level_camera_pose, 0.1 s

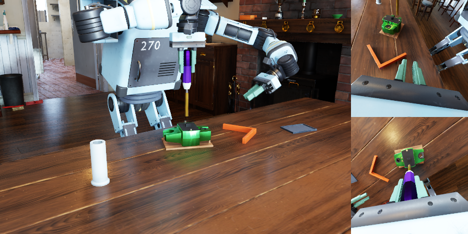R 39 149 1108, 0 100 1, -97 0 -22, 28. L 292 283 1286, -79 56 -23, -28 0 96, 16. Base. Camera 405, 0 28 96, 100 0 0
R510537527500600501403500478028 L573571571421556477472500596016 B500500500

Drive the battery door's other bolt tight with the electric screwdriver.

R510537528500600501403500477000 L573571571421557477472500596016
